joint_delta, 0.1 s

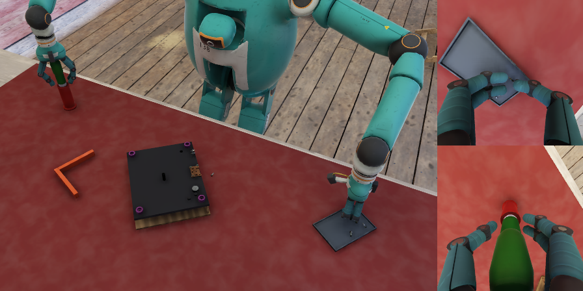R joints 102 96 -120 100 104 -58 -123, 382 -496 121, -2 0 -100, -74 67 2, 43, tips 0 -31 146, 12 29 146, -12 30 147. L joints 43 84 -56 81 -89 65 -164, 408 542 27, 0 0 -100, -99 -15 0, 8, tips 0 13 129, 12 -12 131, -12 -12 131. Torso joints 477. Base. Camera 1147 494 918, -64 -31 -70, -44 90 1

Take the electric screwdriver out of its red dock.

R491495498496501510497500t500500500i500500500m500500500 L501500500501499501502501t500500500i500500500m500500500 B500500500
